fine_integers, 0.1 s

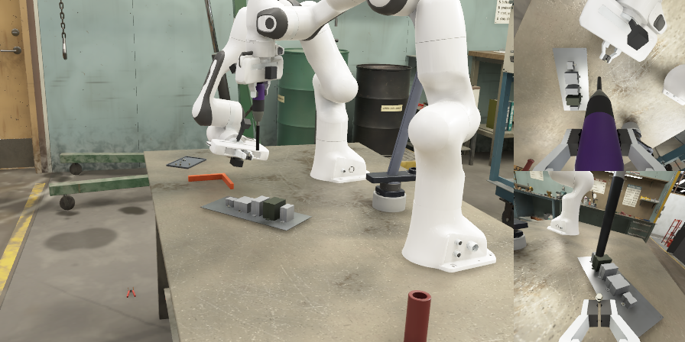R 403 -212 887, -21 97 -9, 95 22 21, 3. L 381 -156 1102, 1 -1 -100, -75 -66 0, 37. Camera 793 1524 1346, -23 -93 -27, -97 23 1
40331,-21184,88710,-9730,-15156,-11701,261,38109,-15553,110203,28577,-12961,128,3688

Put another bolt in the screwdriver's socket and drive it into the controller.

39107,-18543,88631,-10507,-13421,-11049,574,38109,-15561,110312,28580,-12973,127,0
